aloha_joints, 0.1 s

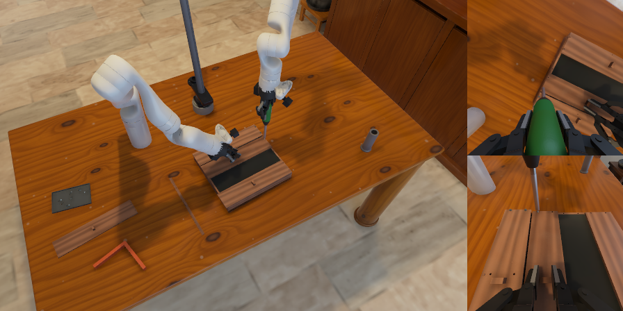R joints -5 43 -35 126 -74 16 145, 362 -15 845, -5 64 -77, 100 7 0, 19. L joints 17 10 -22 114 5 57 -71, 329 139 981, 1 1 -100, 50 -87 0, 38. Camera 1078 -391 1966, -51 27 -82, 45 89 1
[0.293, 0.176, -0.384, 1.986, 0.095, 0.988, -1.248, 0.45, -0.087, 0.745, -0.610, 2.208, -1.284, 0.282, 2.539, 0.22]

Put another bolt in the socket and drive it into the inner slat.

[0.291, 0.181, -0.383, 1.999, 0.097, 0.970, -1.247, 0.00, -0.087, 0.745, -0.610, 2.207, -1.284, 0.283, 2.539, 0.22]
